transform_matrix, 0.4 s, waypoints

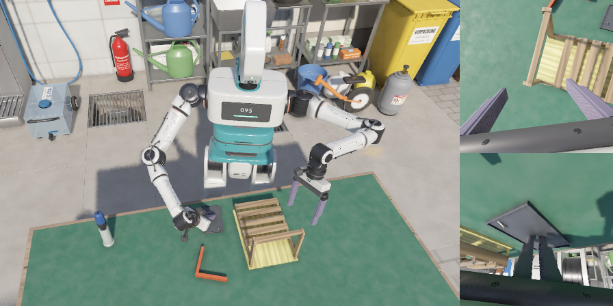R 354 -125 21, -61 39 -69, -54 -84 0, 11. L 489 234 280, 29 -12 -95, -77 -62 -16, 116. Base. Camera 1306 -53 1395, -71 0 -71, -5 100 4
right matrix: 0.582 -0.540 -0.607 0.354 -0.374 -0.841 0.390 -0.125 -0.722 0.000 -0.692 0.021; gripper: 0.011
left matrix: 0.566 -0.772 0.290 0.489 -0.779 -0.616 -0.118 0.234 0.270 -0.159 -0.950 0.280; gripper: 0.116
base: 0.000 0.000 0.000

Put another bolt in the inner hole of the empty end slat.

right matrix: 0.583 -0.541 -0.606 0.354 -0.375 -0.841 0.389 -0.125 -0.721 0.000 -0.693 0.019; gripper: 0.000
left matrix: 0.566 -0.772 0.290 0.489 -0.779 -0.616 -0.119 0.234 0.270 -0.158 -0.950 0.280
